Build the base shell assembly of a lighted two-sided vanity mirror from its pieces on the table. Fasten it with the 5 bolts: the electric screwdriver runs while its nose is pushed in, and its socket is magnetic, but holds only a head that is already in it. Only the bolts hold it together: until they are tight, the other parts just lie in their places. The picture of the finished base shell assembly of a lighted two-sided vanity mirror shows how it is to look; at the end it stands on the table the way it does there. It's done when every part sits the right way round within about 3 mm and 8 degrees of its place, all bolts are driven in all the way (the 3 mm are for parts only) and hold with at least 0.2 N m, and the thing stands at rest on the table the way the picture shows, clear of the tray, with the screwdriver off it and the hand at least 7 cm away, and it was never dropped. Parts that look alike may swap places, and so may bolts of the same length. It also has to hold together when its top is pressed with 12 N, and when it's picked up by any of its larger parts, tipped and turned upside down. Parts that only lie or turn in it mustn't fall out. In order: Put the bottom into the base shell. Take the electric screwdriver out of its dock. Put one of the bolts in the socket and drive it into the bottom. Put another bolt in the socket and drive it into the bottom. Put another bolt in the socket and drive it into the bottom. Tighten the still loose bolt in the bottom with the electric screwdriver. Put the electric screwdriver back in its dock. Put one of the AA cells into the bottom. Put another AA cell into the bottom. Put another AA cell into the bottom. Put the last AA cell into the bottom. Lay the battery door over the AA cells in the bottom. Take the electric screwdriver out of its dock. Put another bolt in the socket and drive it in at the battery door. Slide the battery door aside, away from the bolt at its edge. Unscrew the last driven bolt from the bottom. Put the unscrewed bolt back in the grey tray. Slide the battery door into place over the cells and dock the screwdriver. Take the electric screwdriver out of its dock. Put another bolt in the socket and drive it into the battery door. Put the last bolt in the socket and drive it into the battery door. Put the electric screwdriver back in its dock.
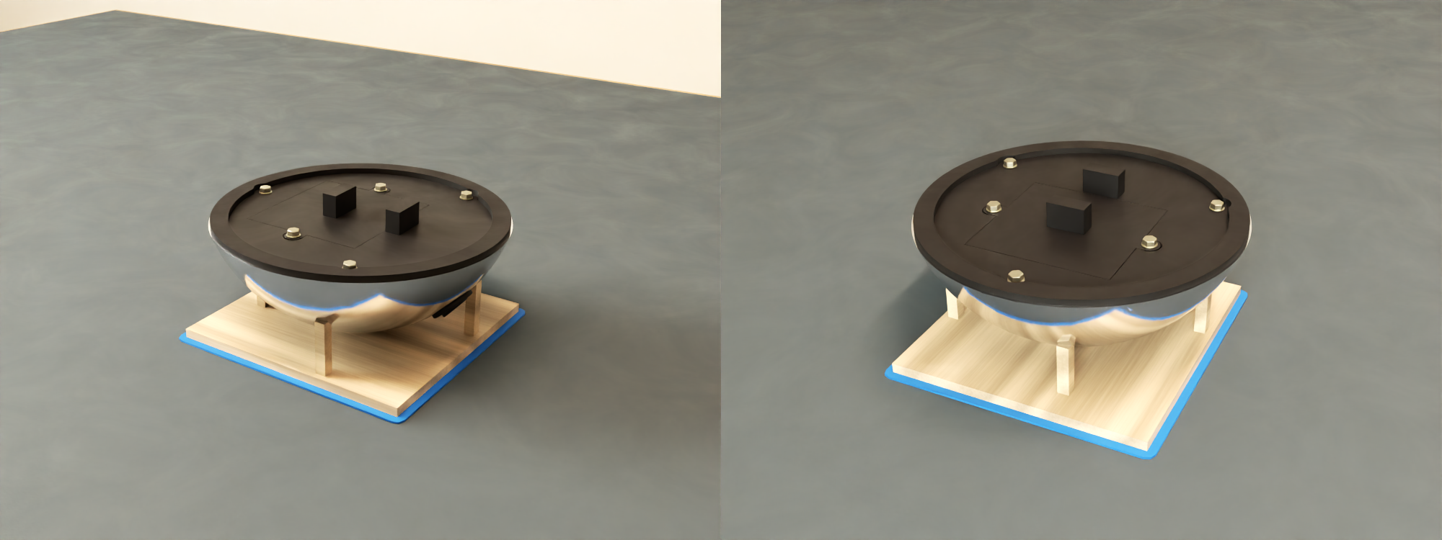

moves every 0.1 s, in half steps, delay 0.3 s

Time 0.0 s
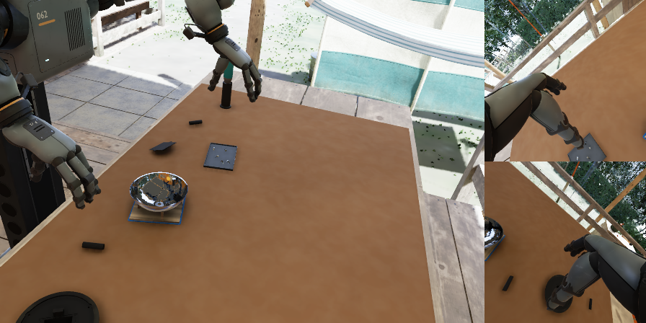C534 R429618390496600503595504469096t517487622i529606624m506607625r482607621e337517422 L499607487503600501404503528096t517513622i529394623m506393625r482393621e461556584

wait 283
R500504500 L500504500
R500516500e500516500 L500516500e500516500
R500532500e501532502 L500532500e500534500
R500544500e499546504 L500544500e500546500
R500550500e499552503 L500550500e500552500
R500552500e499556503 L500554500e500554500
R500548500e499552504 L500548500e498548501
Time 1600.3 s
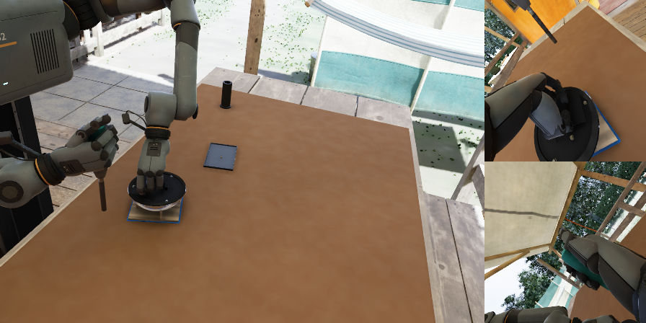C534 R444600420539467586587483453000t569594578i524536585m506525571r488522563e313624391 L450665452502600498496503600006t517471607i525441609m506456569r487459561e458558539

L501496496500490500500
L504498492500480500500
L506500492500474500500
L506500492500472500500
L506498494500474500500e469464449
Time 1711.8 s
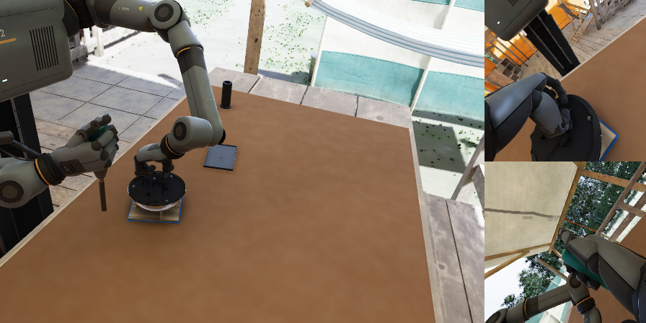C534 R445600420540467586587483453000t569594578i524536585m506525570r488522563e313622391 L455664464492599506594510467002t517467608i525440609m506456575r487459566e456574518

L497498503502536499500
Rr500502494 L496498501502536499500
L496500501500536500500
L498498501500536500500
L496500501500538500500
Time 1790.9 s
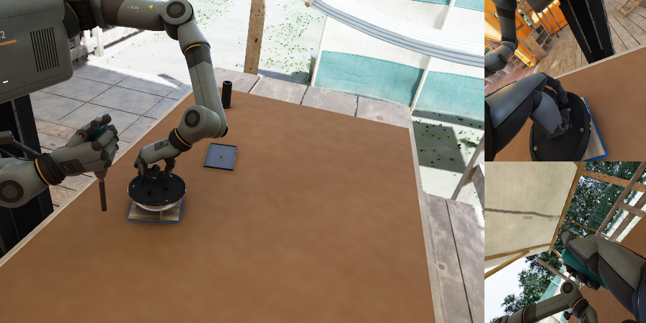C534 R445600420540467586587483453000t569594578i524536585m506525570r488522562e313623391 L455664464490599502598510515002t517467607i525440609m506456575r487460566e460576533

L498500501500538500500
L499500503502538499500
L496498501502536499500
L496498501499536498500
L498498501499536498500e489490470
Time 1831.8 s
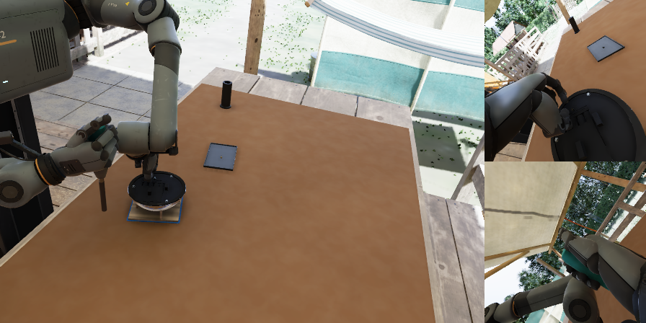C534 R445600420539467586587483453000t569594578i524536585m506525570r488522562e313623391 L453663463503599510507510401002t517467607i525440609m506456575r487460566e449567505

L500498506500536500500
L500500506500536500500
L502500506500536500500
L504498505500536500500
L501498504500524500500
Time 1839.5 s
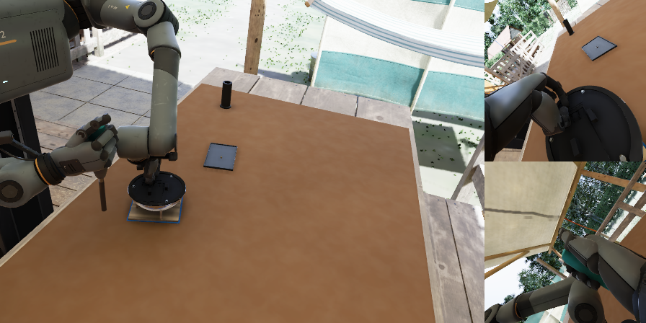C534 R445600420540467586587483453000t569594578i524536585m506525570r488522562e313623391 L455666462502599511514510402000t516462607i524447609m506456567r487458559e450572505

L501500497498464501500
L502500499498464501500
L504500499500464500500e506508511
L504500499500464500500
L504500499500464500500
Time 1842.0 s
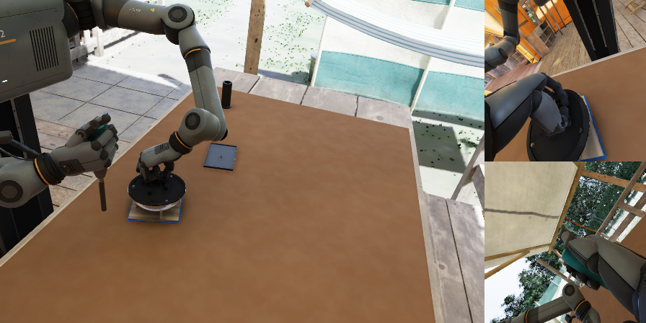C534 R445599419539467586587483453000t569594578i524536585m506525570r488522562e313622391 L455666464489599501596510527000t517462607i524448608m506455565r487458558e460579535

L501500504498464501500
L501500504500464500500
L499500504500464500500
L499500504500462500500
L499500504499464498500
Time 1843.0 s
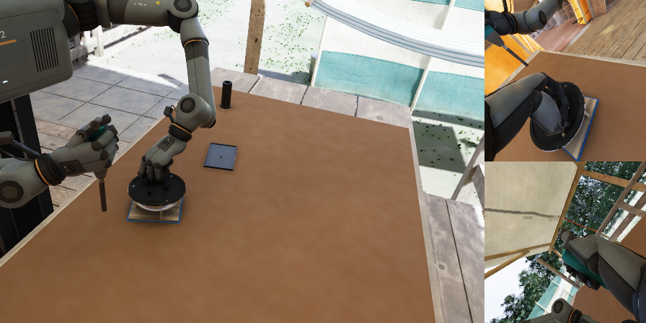C534 R445600419539467586587483454000t569594578i524536585m506525570r488522562e313623391 L454666464492599494556510582000t516461607i524448608m506455564r486457557e460577554

L498500505499462498500
L498500505499464498500
L498500505500464500500
L496500506500464500500
L495500504499464498500
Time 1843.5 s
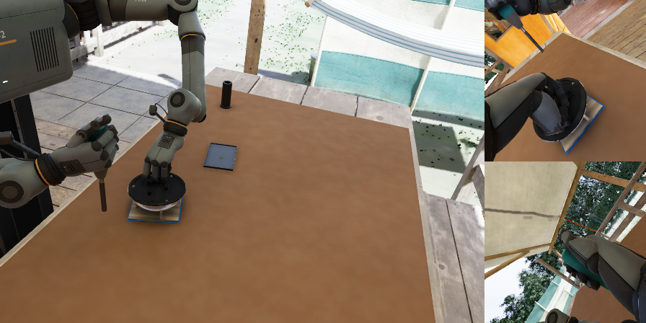C534 R445600420539467586587483453000t569594578i524536585m506525570r488522562e313623391 L453666464495600492521509597000t516461607i524448608m506455564r486457557e458572560

L495500504499464498500
L495500504500472500500i500504498
hold
hold
hold
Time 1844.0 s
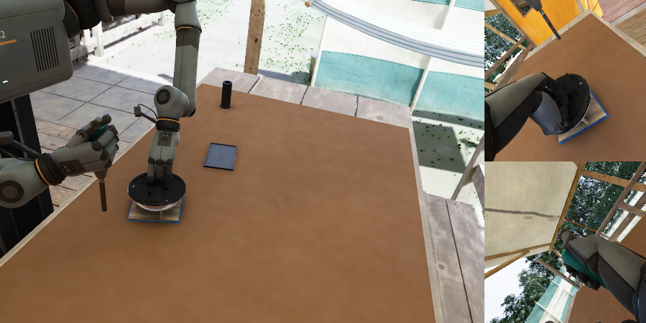C534 R445600420539467586587483453000t569594578i524536585m506525570r488522562e313623391 L453666464498599490491510599000t516461607i524448608m506455564r486457557e458564558

hold
hold
hold
hold
hold
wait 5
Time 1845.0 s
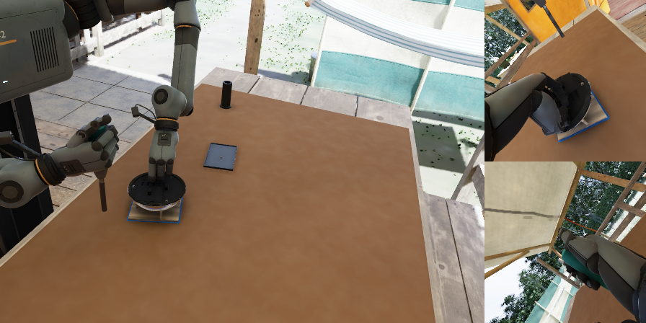C534 R445600420540467586587483453000t569594578i524536585m506525570r488522562e313623391 L453666464498599490488509599000t516461607i524448608m506455564r486457557e458563557

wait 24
Li500503499
Lt502501500i500499500m500501504r500501504
Lt502505500i501494500m500499507r500503507
Lt502507501i501492501m500500510r500501506
Lt501506501i501493501m500500507r500500506
Lr500500504
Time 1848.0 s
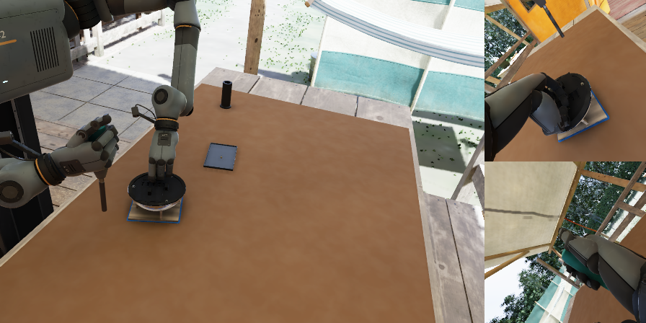C534 R445600420540467586587483453000t569594578i524536585m506525570r488522562e313623391 L453666464498599490488509599000t516461607i524448608m506456566r487458559e458563557

hold
Lt499500500
hold
Lt500499500
L500498500
L500494500
L501490502
L499490503
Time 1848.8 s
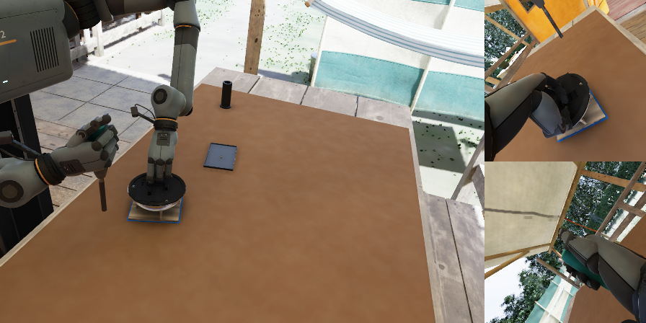C534 R445600420539467586587483453000t569594578i524536585m506525570r488522562e313623391 L452666464498600490488509599003t517468608i525440609m506456574r487460566e458562557

L498492501500506500500
L497494499500520500500
L498498501500532500500
L500500500500536500500
L500498500500538500500
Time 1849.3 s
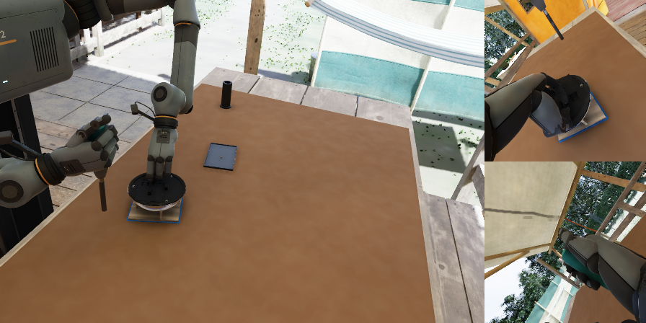C534 R445600420539467586587483453000t569594578i524536585m506525570r488522562e313623391 L452664464498600490490509599003t517467608i525440609m506456574r487460566e457561558

L500498500500538500500
L497500499498536501500
L497500499498536501500
L499500498500536500500
L500500500500536500500
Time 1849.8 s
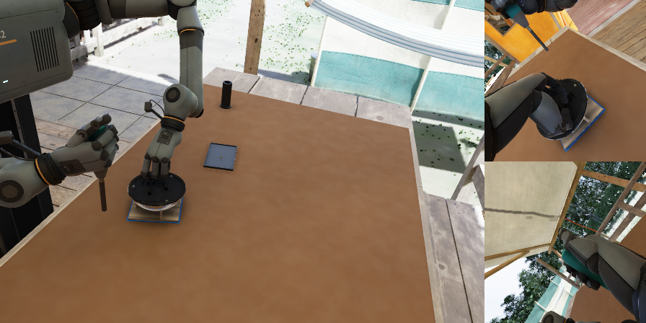C534 R445600420540467586587483453000t569594578i524536585m506525570r488522562e313623391 L453664465495600492527509596003t517467608i525440609m506456574r487460566e458571561

L497500499500536500500
L497498499500536500500
L498500501503536501500
L500500500502536499500
L499498498500536500500
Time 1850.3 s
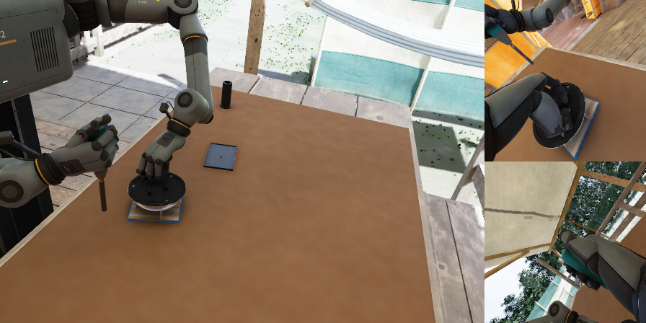C534 R445600420540467586587483453000t569594578i524536585m506525570r488522562e313623391 L454664465492599494557510581003t517467608i525440609m506456574r487460566e460576555

L497498499500536500500
L496500501500536500500
L498500501500536500500
L499500498502536499500
L499498498502538499500
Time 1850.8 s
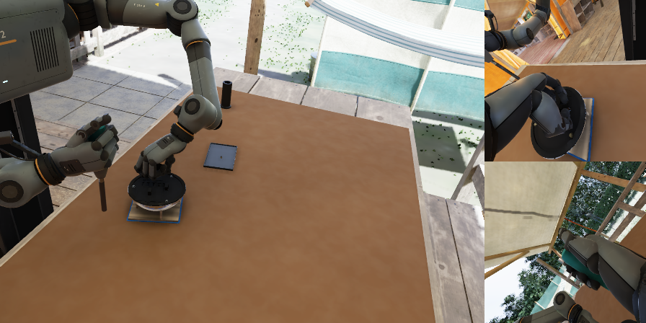C534 R445600420540467586587483453000t569594578i524536585m506525570r488522562e313623391 L454664465490599497580510560003t517467608i525440609m506456574r487460566e460578548

L497498499500538500500
L498500501500536500500
L496500501500536500500
L496500501500536500500
L498498501502536499500e494494460
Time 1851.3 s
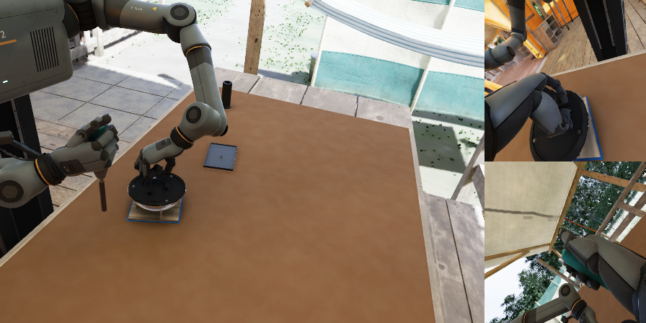C534 R445600420540467586587483453000t569594578i524536585m506525570r488522562e313623391 L455664464490599500596510525003t517467608i525440609m506456574r487460566e460580536

Re499498498 L500500500501536497500
L498498501500536500500
L498498501500536500500
L497504503502536499500
L498500501500536500500
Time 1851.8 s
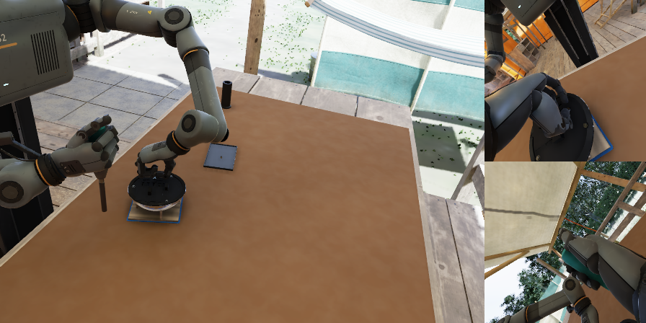C534 R445599419540467586587483453000t569594578i524536585m506525570r488522562e313623391 L456663464491599504599510492003t517467608i525440609m506456574r487460566e459578526

L498500501500536500500
L498498501499538498500
L498498501499538498500
L498498501500536500500
L498498501502536499500
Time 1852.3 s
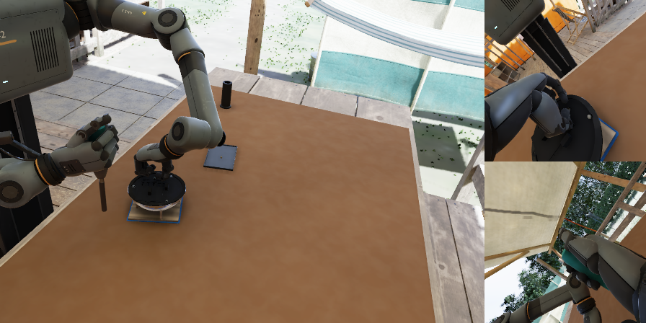C534 R445600420540467586587483453000t569594578i524536585m506525570r488522562e313623391 L456664464492599507592510462003t517467608i525440609m506456574r487460566e457579519

L496500501502536499500
L496500501500536500500
L497498503500536500500
L497498503499536498500
L494498502500536500500
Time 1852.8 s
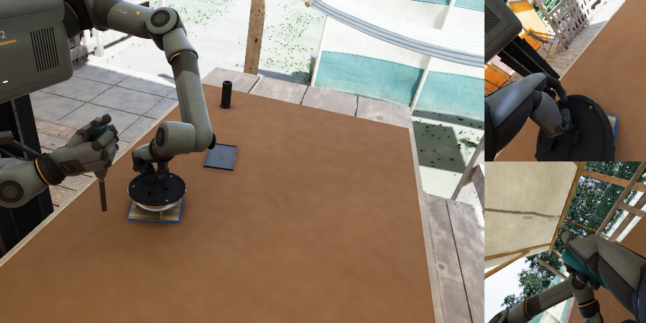C534 R445600420539467586587483453000t569594578i524536585m506525570r488522562e313623391 L456664463495599509573510433003t517467608i525440609m506456574r487460566e454578513

L494498502500536500500
L495498504500536500500
L495500504500536500500
L495498504500536500500
L495498504502536499500
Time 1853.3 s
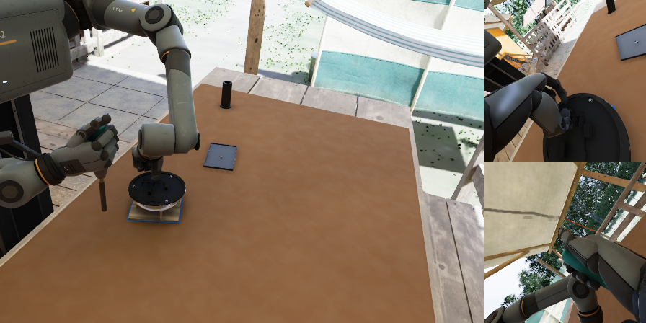C534 R445600420539467586587483453000t569594578i524536585m506525570r488522562e313623391 L455663462498599510546510412003t517467608i525440609m506456574r487460566e452574509

L496498506502536499500
L498498505499538498500
L500498506499538498500
L501498508500536500500
L498500507500534500500
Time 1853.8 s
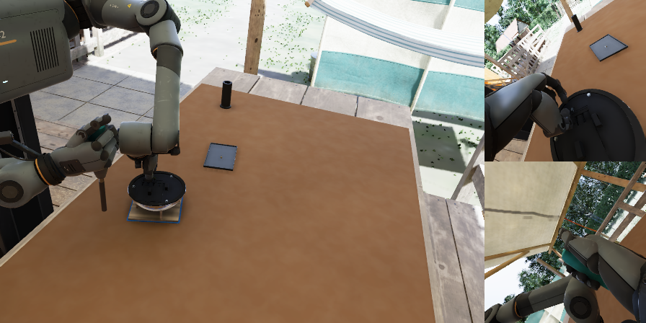C534 R445600420539467586587483453000t569594578i524536585m506525570r488522562e313623391 L453663462502599510510510401003t517467608i525440609m506456574r487460566e450569506

L500498506500536500500
L500498506500536500500
L499498504500536500500
L501498504500536500500
L501500504500530500500
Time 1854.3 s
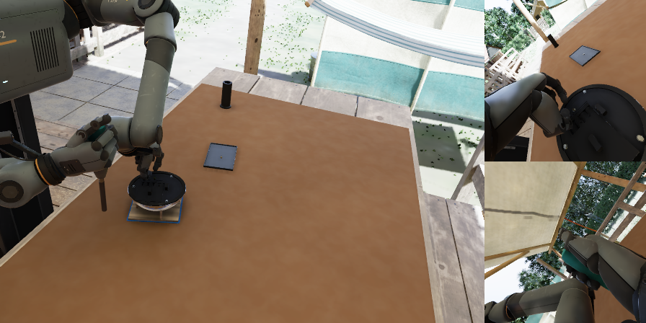C534 R445600420539467586587483453000t569594578i524536585m506525570r488522562e313623391 L453663463506599509475510404003t517467608i525440609m506456574r487460566e449564506

hold
L501500502500504500500
hold
hold
hold
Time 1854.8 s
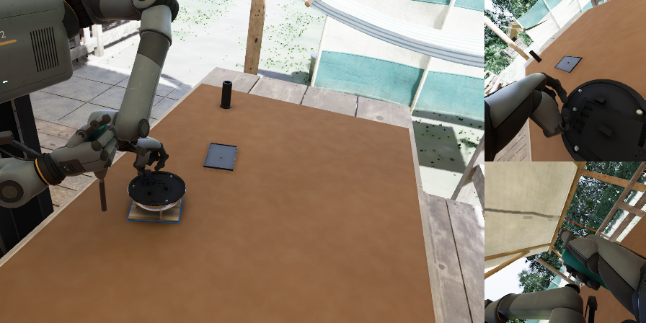C534 R445600420539467586587483453000t569594578i524536585m506525570r488522562e313623391 L452663464508599507453510412003t517467608i525440609m506456574r487460566e449561507

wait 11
L499500498
L502502495
L506506492
L507508489
L506506487
L502504493
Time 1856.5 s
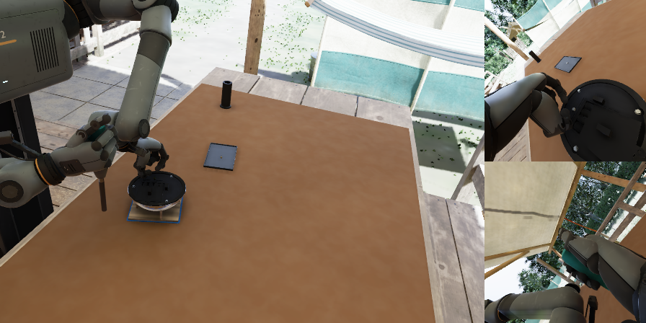C534 R445600420539467586587483453000t569594578i524536585m506525570r488522562e313623391 L453663463508599507453510412003t517467608i525440609m506456574r487460566e449561507

L499504498
L498506501
hold
L501502502
hold
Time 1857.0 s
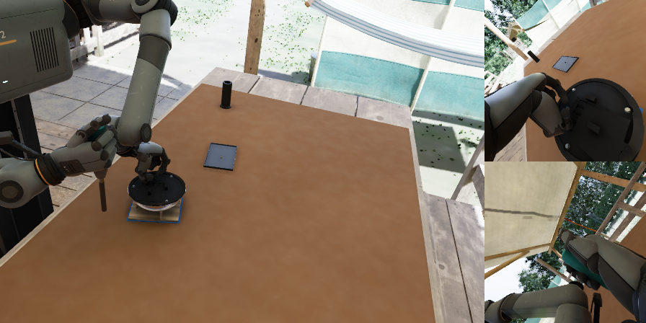C534 R445600420539467586587483453000t569594578i524536585m506525570r488522562e313623391 L454665461508599507453510412003t517467608i525440609m506456574r487460566e448564505

hold
L498500501
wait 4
L501502502
hold
hold
hold
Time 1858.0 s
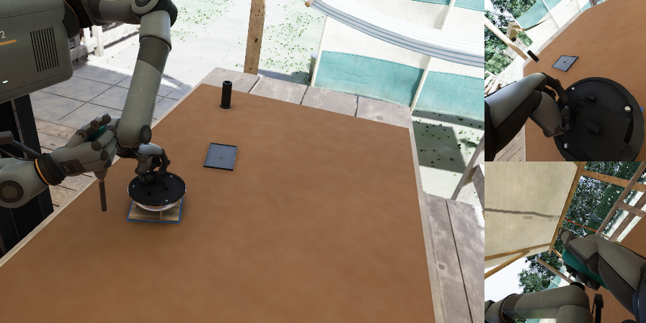C534 R445600420539467586587483453000t569594578i524536585m506525570r488522562e313623391 L454666461508599507453510412003t517467608i525440609m506456574r487460566e448564505

L498500501
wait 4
Lt500498500i500503500
Lt500495500i500505500
Li500505500
Lt500496500i500505500
Lt500497500i500505500
Lt500501499i500501499
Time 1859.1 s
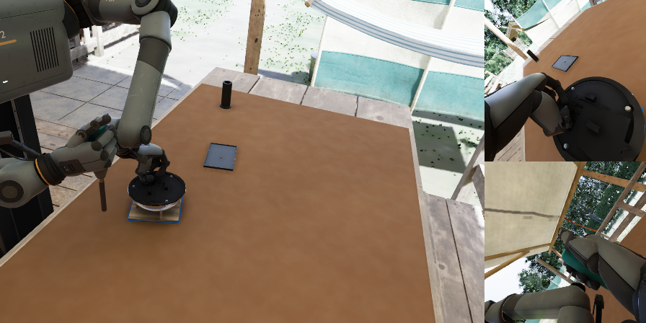C534 R445600420539467586587483453000t569594578i524536585m506525570r488522562e313623391 L454666461508599507453510412000t517464608i525443609m506456574r487460566e448564505

Lt501498498i500502498m500500499r500500499
Li500502497m500500497r500500497
L500500500t501496498i500504498
Lm500500497r500500497
Lm500500497r500500497
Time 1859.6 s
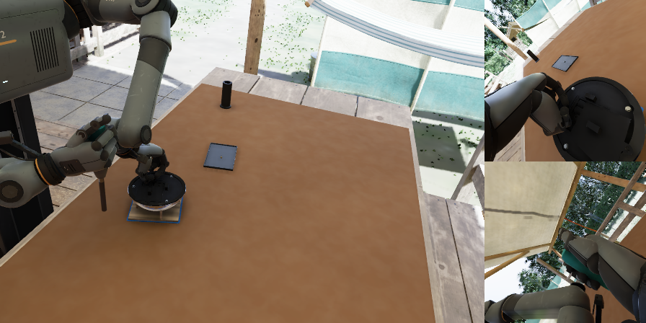C534 R445600420539467586587483453000t569594578i524536585m506525570r488522562e313623391 L454666461508599507453510412000t517462607i525446609m506456573r487460565e448564505

Lm500500497
Lm500500497r500500497
Lm500500497r500499498
hold
Lr500499499
hold
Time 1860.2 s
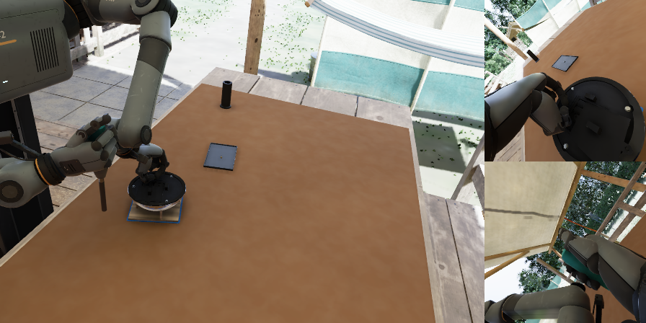C534 R445600420539467586587483453000t569594578i524536585m506525570r488522562e313623391 L454666461508599507453510412000t517462607i525447609m506456568r487460560e448564505

L500500500500496500500t501498499
L500500500500482500500
L500500500500468500500
L499500498500464500500
L497500499500464500500
L497500499500462500500
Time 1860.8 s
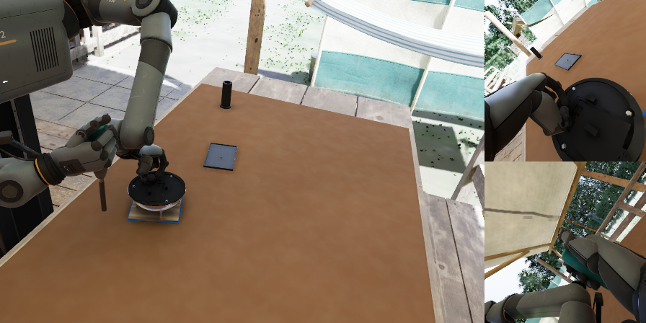C534 R445600420539467586587483453000t569594578i524536585m506525570r488522562e313623391 L454666461507599508461510408000t517462607i524447609m506456566r487458559e449565505

L499500498500462500500
L500500500500464500500
L500500500500464500500
L497500499500464500500
L499500498500464500500
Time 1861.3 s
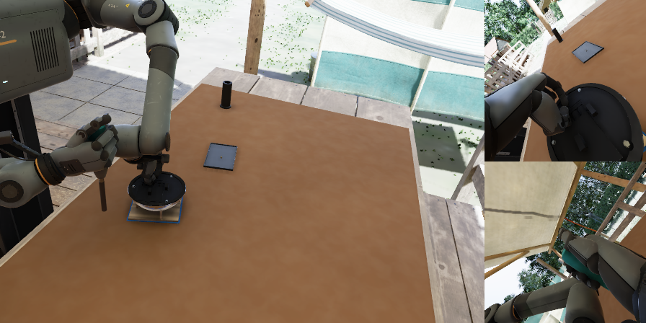C534 R445600420540467586587483453000t569594578i524536585m506525570r488522562e313623391 L455666461504599510495510401000t517462607i524447609m506456566r487458559e449571505

L500500500498464501500e504510505
L500500500498464501500
L500498500500464500500
L500498500500464500500t500498500
L500498500500464500500
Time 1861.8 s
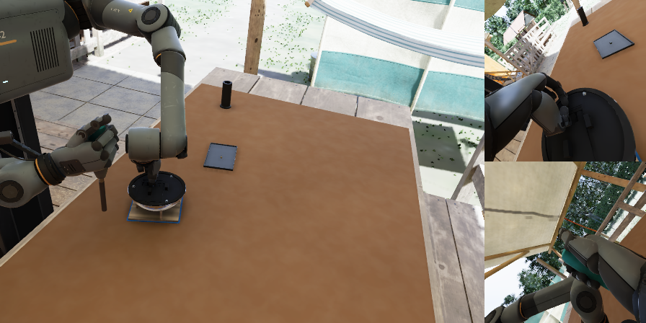C534 R445600420540467586587483453000t569594578i524536585m506525570r488522562e313623391 L455666462500599510529510405000t517462607i524447609m506456566r487458559e451575506

L500498500500462500500
L500500500500462500500t501497499
L500500500500464500500i500504497
L500500500500464500500
L500500500500464500500
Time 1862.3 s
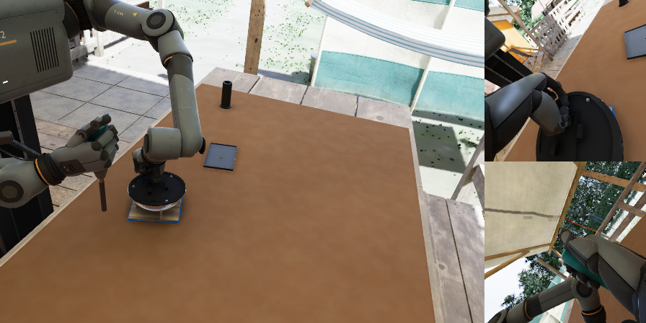C534 R445600420540467586587483453000t569594578i524536585m506525570r488522562e313623391 L456666463497599510560510421000t517462607i524447609m506456566r487458559e453578510

L500500500498464501500
L501500502498464501500
L501500502500464500500
L500500500500464500500
L500500500500462500500
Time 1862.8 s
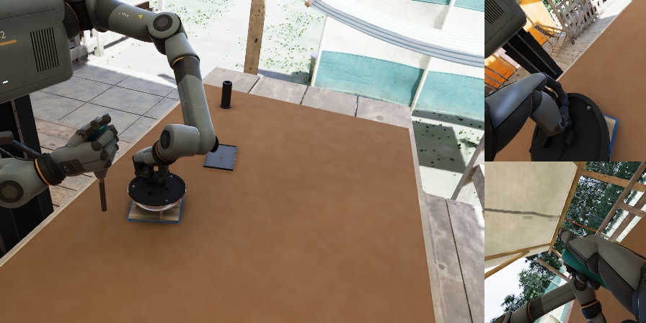C534 R445600420540467586587483453000t569594578i524536585m506525570r488522562e313623391 L456666463494599508583510446000t517462607i524447609m506456566r487458559e455581515

L501498502500462500500
L501498502500464500500
L500500500498464501500
L500500500498464501500
L503500501500464500500
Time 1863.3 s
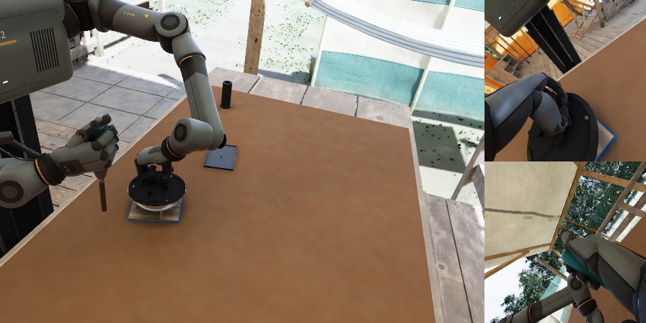C534 R445600420539467586587483453000t569594578i524536585m506525570r488522562e313623391 L456666464492599506597510478000t517462607i524447609m506456566r487458559e458582523

L503500501500464500500
L500500500500464500500e506492534
L501500502500462500500
L501500502498464501500
L501500502498464501500
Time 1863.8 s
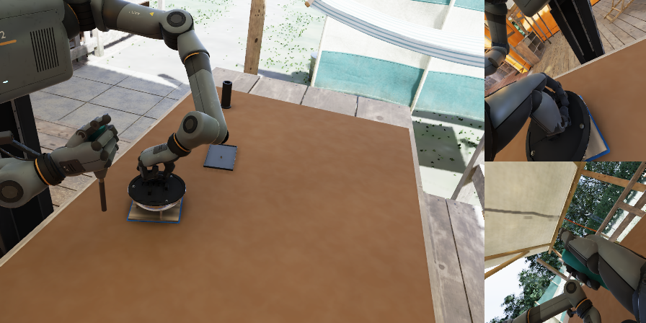C534 R445600420539467586587483453000t569594578i524536585m506525570r488522562e313623391 L455666464490599503599509511000t517462607i524447609m506456566r487458559e460582532

L501500502500464500500
L501500502500464500500
L501500502500464500500
L501500502498464501500
L500500500498462501500
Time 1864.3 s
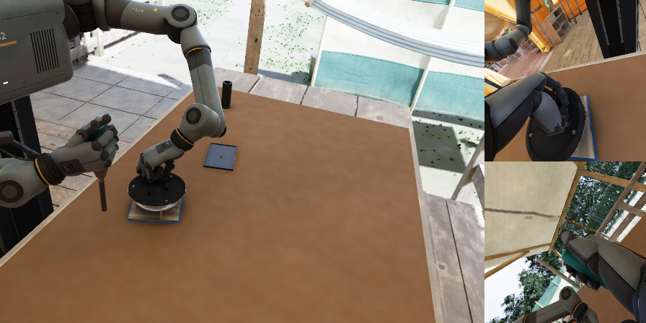C534 R445600420539467586587483453000t569594578i524536585m506525570r488522562e313624391 L455666465490600499589509544000t517462607i524447609m506456566r487458559e461581542

L500500500500464500500
L501500502500464500500
L501500502500464500500
L500500500500464500500t502498500
L500500500499464498500
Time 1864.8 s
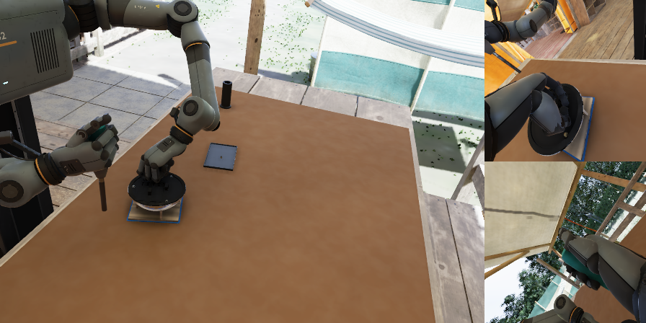C534 R445600420539467586587483454000t569594578i524536585m506525570r488522562e313624391 L454666465491599496568509572000t517462607i524447609m506456566r487458559e460579551

L499500503497464499500
L499500503498464501500
L499500503500464500500
R498498501 L499500503500464500500
L499500503500464500500
